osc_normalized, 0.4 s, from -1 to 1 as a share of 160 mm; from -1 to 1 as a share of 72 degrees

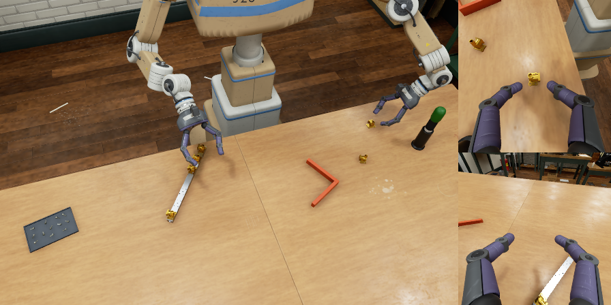R 497 -299 186, 87 16 -47, 18 -98 0, 69, tips 0 -43 146, 0 43 146. L 408 388 43, -5 -64 -77, -100 8 0, 41, tips 0 29 146, 0 -29 147. Base. Camera 1157 -441 1131, -56 18 -81, 29 96 1

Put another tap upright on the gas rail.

[0.000, 0.000, 0.000, 0.000, 0.000, 0.000, -0.11, 0.000, 0.000, 0.000, 0.000, 0.000, 0.000, -0.010, -0.040, -0.045, -0.001, 0.001, 0.012, 0.34, 0.000, 0.000, 0.000, 0.000, 0.000, 0.000, 0.000, 0.000, 0.000]
